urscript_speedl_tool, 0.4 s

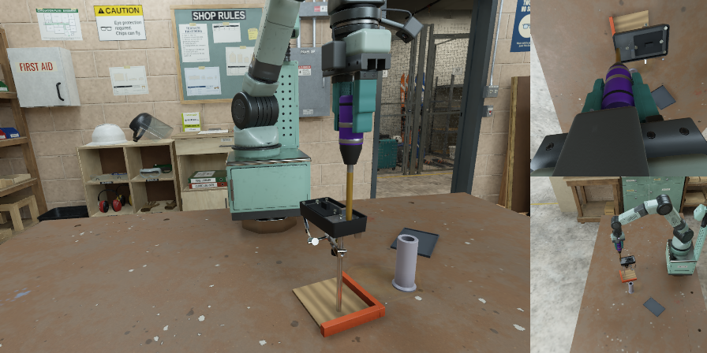R 133 31 442, 1 100 1, -35 -1 94, 36. Camera 391, -1 24 97, 100 4 0

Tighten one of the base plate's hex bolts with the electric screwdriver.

speedl(in_tool([-0.001, 0.000, 0.011, 0.00, 0.00, 0.00]), a=5)
rq_move(183)
